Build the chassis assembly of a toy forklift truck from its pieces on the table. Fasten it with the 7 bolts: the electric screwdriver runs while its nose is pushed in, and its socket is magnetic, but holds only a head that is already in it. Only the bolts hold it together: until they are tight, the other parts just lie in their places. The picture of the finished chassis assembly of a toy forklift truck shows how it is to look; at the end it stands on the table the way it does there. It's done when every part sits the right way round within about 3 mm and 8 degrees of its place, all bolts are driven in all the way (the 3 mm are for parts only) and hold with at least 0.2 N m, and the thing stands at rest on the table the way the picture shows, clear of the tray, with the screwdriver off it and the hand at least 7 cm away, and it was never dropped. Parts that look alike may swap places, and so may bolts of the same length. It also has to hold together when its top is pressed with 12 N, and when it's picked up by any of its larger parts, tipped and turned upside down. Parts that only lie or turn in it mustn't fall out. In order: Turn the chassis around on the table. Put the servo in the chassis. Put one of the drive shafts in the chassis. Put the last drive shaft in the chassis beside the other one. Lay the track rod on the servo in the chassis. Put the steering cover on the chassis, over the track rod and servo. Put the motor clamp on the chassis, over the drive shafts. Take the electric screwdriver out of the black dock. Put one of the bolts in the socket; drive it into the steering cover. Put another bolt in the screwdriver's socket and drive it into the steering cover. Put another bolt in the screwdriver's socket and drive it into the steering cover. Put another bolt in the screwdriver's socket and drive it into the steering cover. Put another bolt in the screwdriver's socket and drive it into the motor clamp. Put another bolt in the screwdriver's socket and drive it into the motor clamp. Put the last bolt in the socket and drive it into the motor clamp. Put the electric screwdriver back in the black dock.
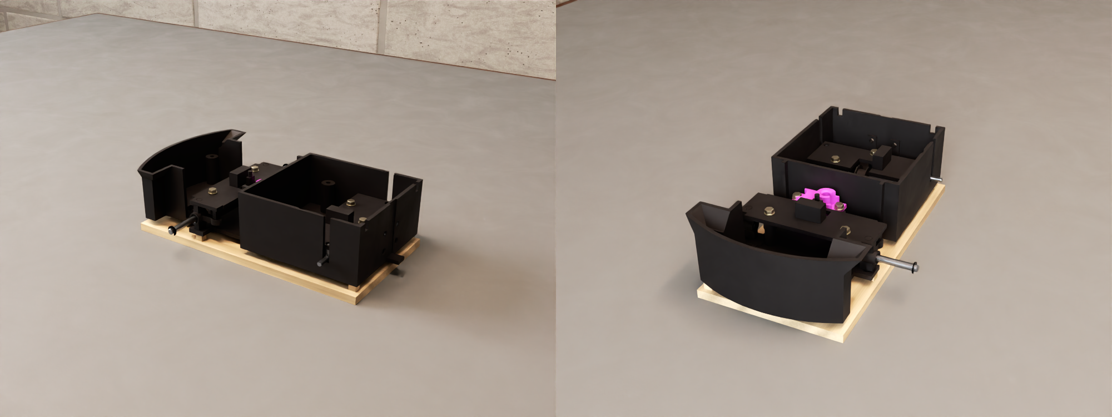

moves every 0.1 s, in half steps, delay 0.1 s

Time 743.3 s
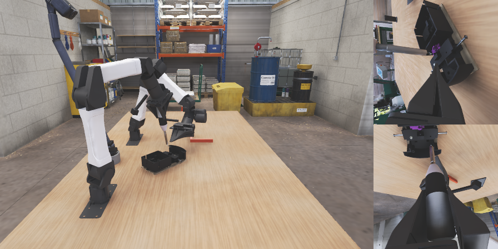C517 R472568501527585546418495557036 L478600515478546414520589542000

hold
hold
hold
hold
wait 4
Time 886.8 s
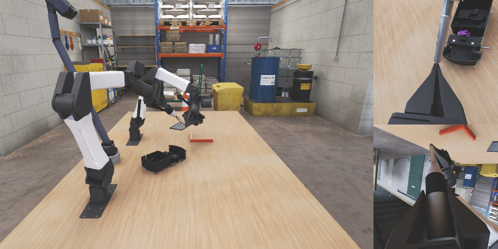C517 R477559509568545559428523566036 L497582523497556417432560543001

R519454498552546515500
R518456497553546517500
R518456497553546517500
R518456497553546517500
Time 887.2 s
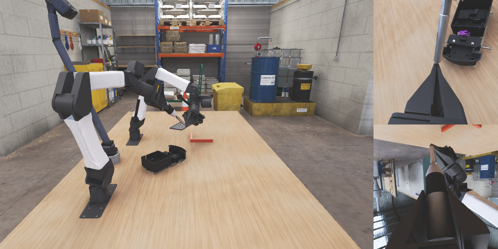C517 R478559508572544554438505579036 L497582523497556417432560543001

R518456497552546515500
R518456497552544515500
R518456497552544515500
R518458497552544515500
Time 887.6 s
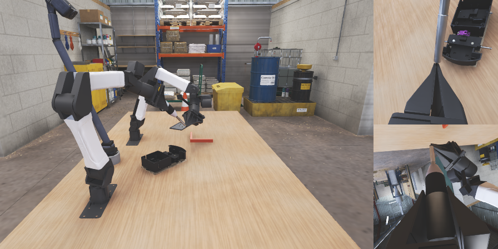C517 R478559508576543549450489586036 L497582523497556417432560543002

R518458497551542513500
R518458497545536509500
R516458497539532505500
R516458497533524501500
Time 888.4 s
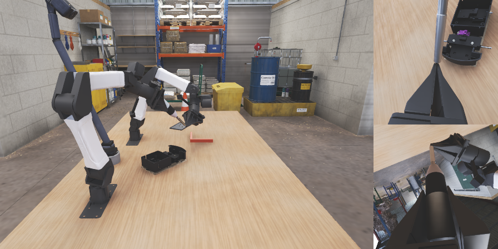C517 R478559508579544543469468590036 L497582523497556418432560543002

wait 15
R515448505519508490500 L493486494494502501500
R513440510521504487500 L497492497497502499515
R511438511522502486500 L499494498499500498510
hold
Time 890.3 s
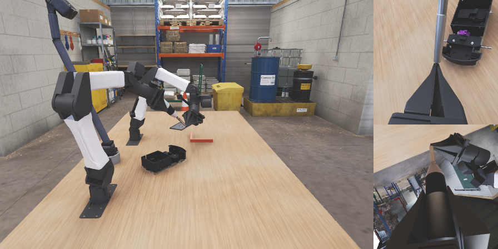C517 R478559508579544542470468590036 L497582523497556418432560543008

hold
R513438510
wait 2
L496496506498502501500
L494494518498504505500
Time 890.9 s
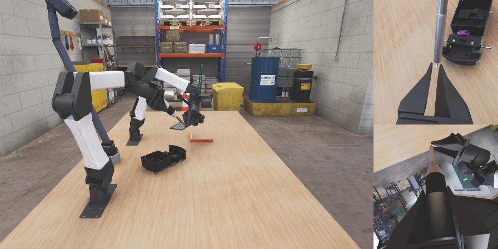C517 R478559508579544543470468590036 L497582523497557418432560543012

L502490530
L513484540497500503500
L520484537
hold
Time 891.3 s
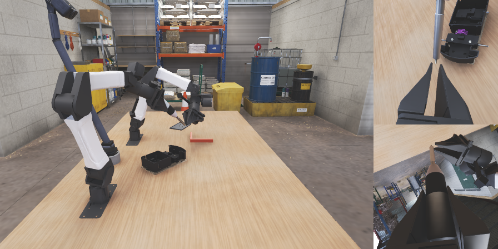C517 R478559508579544543470468590036 L498581527497557418433560544012

L505496511
hold
hold
hold
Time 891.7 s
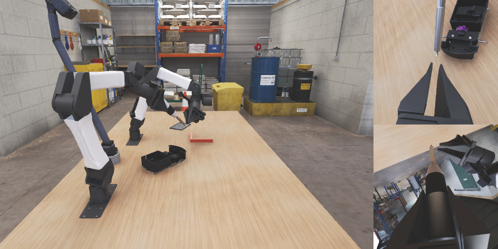C517 R478559508579544543470468590036 L499581529498557418432559543012

hold
hold
hold
hold
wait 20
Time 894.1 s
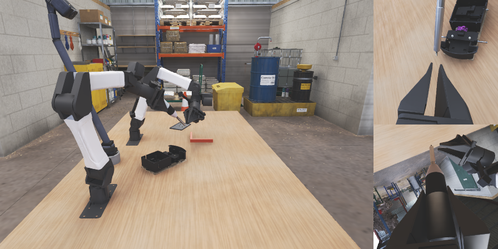C517 R478559508579544543470468590036 L499581529497557418432559544012

R503434507519498488500
R490432502515492489500
R485434495508486492500
R486438487499482494500
R489448485492476497500
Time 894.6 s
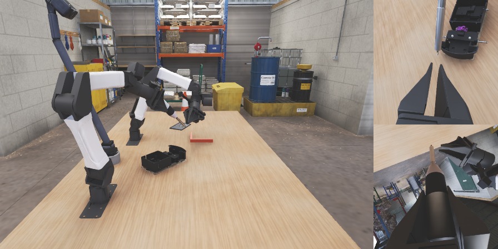C517 R477560507578546543467471590036 L499581529497557418432559544012

R494458492487472499500
R499468492483470501500 L497504499503508492500
R499476492479468502500 L488518497515518474497
R497484493476464504500 L476532489524530459505
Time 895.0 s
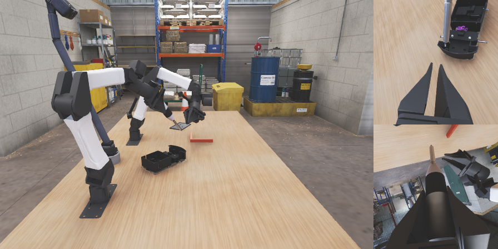C517 R476561504571554545459480589036 L499580529497557418433560544011

R493492494475460506500 L466548477533542449505
R492494492477458508500 L458554468537552443500
R492492491477458508500 L455552465537558439497
R491488489480456509500 L460548471536558437500
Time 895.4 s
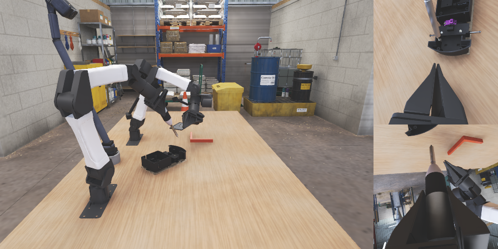C517 R474565501560566545446492584036 L494587524493567426453563562000

R487486490482456510500 L464546476535560435500
R486486488485454511500 L467546479534560436500
R483486485488454512500 L472542481532562437500
R484484487490456513500 L472540481529560440500
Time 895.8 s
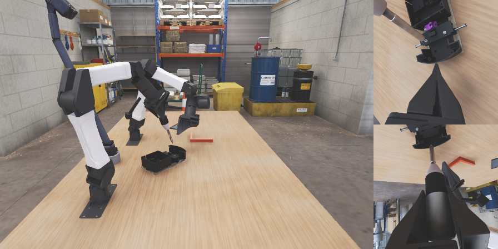C517 R472567497547576545433497574036 L486593518491578439488560579000

R489480489492460512500 L474532479524556444500
R494476496498466510500 L477524482520550450500
R501472502502474506500 L483514485513540460500
R503472507505480502500 L494506492508528468500
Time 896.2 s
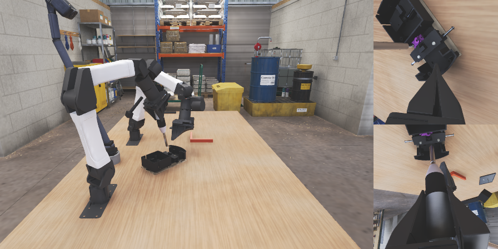C517 R470568493533583545423496564036 L480598514491586450521551583000

L502500499505516476500
hold
hold
hold
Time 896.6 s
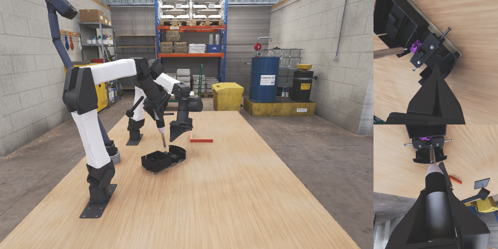C517 R469568493528585545420495560036 L479600513493588453531547583000

L505492502
hold
hold
hold
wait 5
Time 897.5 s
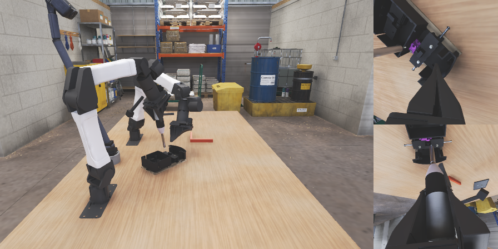C517 R469568492528585545420495559036 L479600513494588453532546583000

hold
hold
hold
hold
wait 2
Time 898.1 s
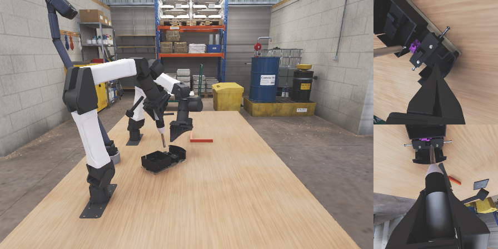C517 R469568492528585545420495559036 L479600513494588453532546583000

hold
hold
hold
hold
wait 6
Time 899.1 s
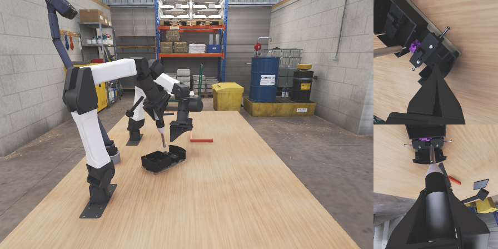C517 R469568492528585545420495559036 L479600513494588453532546583000

hold
hold
hold
hold
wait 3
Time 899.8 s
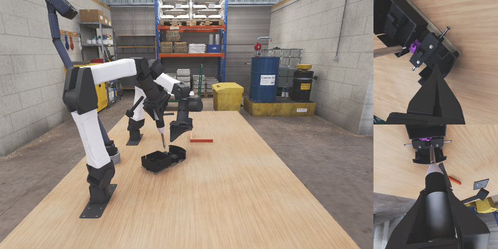C517 R469568492528585545420495559036 L479600513494588453532546583000

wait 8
L504492500
R515470520515500489500 L507506497498500494500
R517468525521504482500 L509524490497498499500
R518474527523504482500 L505534487496498502500
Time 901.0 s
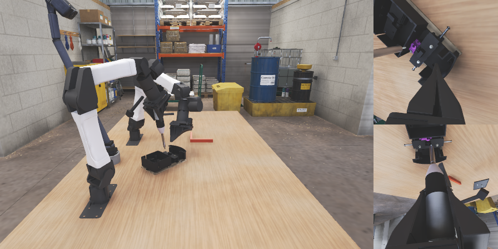C517 R469568492528585545420495559036 L480600513494588453532547582000

R517484530 L498542486497498503500
R517492525 L492546486499498507500
R514494522 L488544488
R514490522519504483500 L488546492501500508500
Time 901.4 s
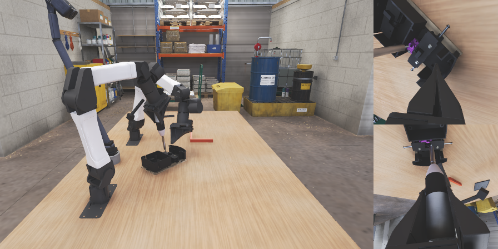C517 R469573493528584545420495560036 L480604512495588452531547583000

R514486522 L489548500505500507500
R516478523519504483500 L492552508509500507500
R516472523 L493556514513500505500
R518466523519504483500 L495560519518500506500
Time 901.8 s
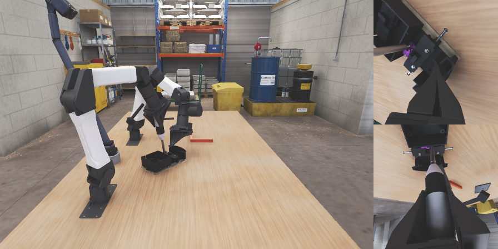C517 R469576493528585545420495560036 L479606512493588453531547583000

L495566524519500505500
L495568524
L495566524519500505500
R515462520
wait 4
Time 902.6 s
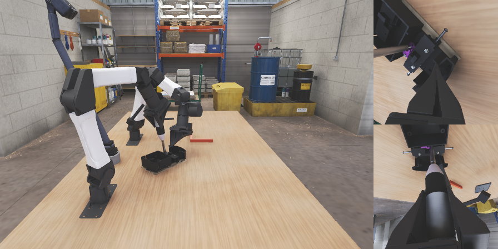C517 R469576493529585545420495560036 L479607512493588453531546583000

hold
hold
hold
hold
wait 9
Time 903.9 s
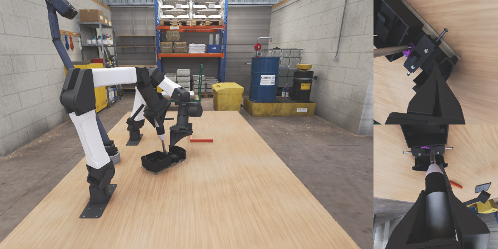C517 R469576493529585545420495560036 L479607512493588453531546583000

hold
hold
hold
hold
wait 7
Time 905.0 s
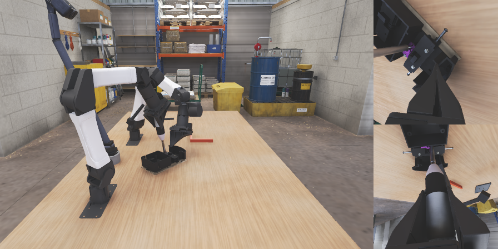C517 R469577493529585545420495560036 L479607512493588453531546583000

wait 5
R515462520518504486500
R515464520517504489500
R513466521516504491500
hold
R514466522516504491500
R512466523
hold
R513466521515502489500
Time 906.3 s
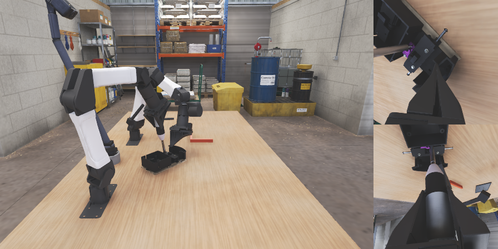C517 R469577493528585545420495560036 L479607512493588453531546583000

R515466520514500487500
hold
hold
hold
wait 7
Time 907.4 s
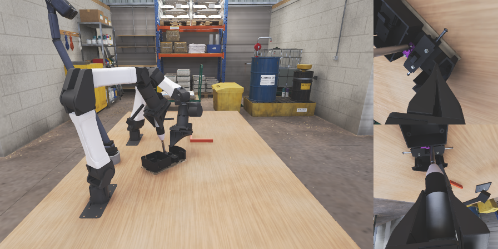C517 R469577493528585545420495560036 L479607512493588453531546583000

hold
hold
hold
hold
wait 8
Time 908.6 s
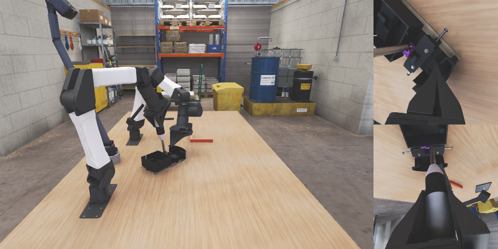C517 R469577493528585545420495560036 L479607512493588453531546583000

hold
hold
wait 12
R516470522513500490500
R515476524509500492500
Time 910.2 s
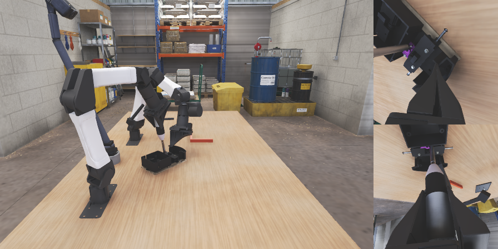C517 R469577493528585545420495560036 L479607512493588453531547583000

R514484522507500495500
R510494518503500497500
R506500508497500499500
R503500492493502499500
R499500483489502500500
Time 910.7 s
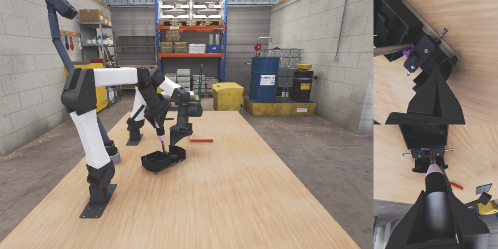C517 R469578494528586544420495560036 L479607512493588453531547583000

R497500477487502501500
R495502472486504502500
R491504469484504503500
R490504467
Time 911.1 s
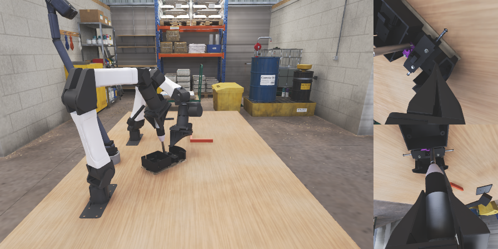C517 R469578493528586543420496560036 L479607512493588453531547583000

hold
R490504467
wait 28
R490504467484504503500
hold
hold
hold
hold
hold
hold
hold
hold
hold
hold
hold
hold
R490504467482502503500
R489508468481500506500
R487508471480498509500
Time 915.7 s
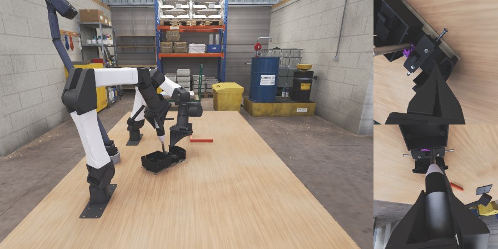C517 R469578493528586543420496560036 L479607512493588453531547583000

R490508476481496510500
R492506482479496513500
R495506483
R498504486482496514500
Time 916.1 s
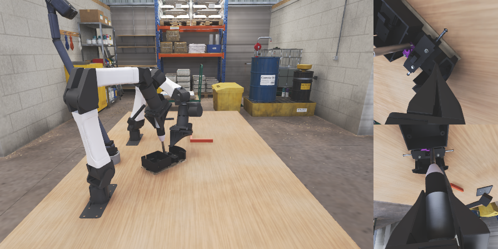C517 R470578494527587541420496560036 L479607512493588453531547583000

R499502487484496513500
R502502488484498513500
R501500493486498513500
R503500497
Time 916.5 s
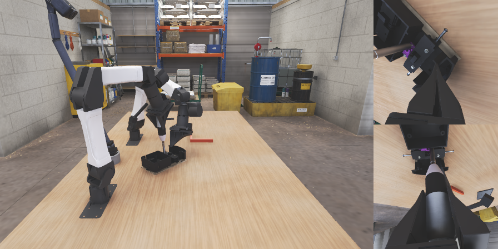C517 R471578495524589538420495560036 L479607512493588453531547583000

R504498500489496509500
R505498502489496509500
R503502501488496512500
R500508496488496512500
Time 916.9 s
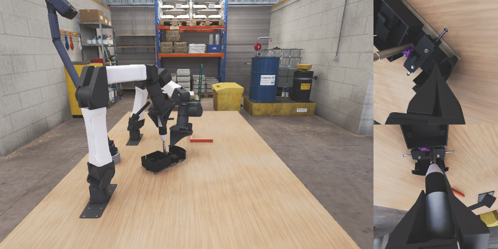C517 R472578497520592534420495560036 L479607512493588453531547583000

R493514488486498513500
R487524479483498516500
R481536471479498518500
R475548461474498522500
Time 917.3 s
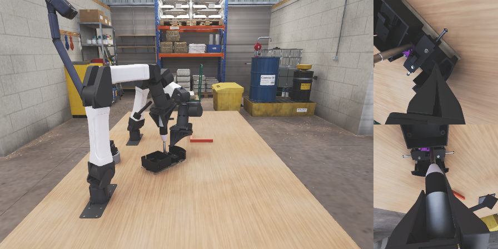C517 R473578497519593533420495560036 L479607512493588453531547583000

R468558455472498525500
R466566449470498526500
R467566453
R470560454473498522500
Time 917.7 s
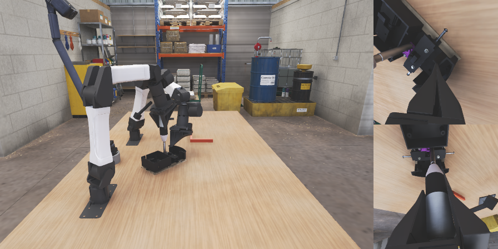C517 R473579497519593532420496560036 L479607512493588453531547583000

R470558456474498522500
R471556458
R474556459
R474554459
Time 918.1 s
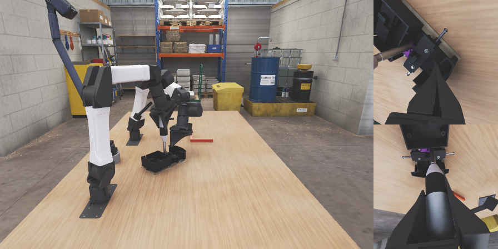C517 R473579497519593532420496559036 L479607512493588453531547583000

R474554459474500522500
R471552458
R471552458476500521500
R471550458
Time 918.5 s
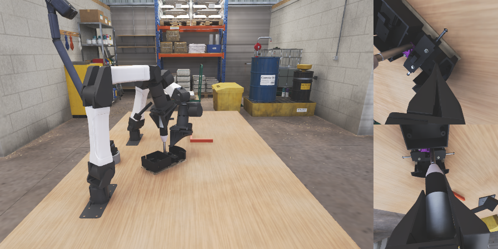C517 R473579497519593532420496559036 L479607512493588453531547583000

hold
R470548456
hold
hold
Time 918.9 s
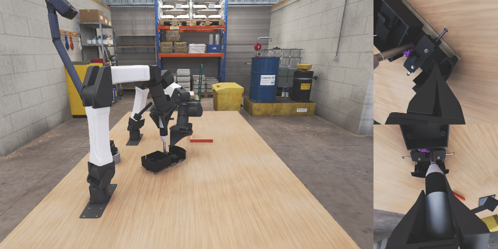C517 R473580497519593532420495560036 L479607512493588453531547583000

R470546454
hold
hold
R470546454
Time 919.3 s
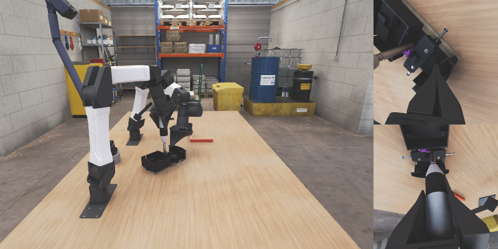C517 R473580497519593532420495560036 L479607512493588453531547583000

hold
R470548454
R469548452
hold
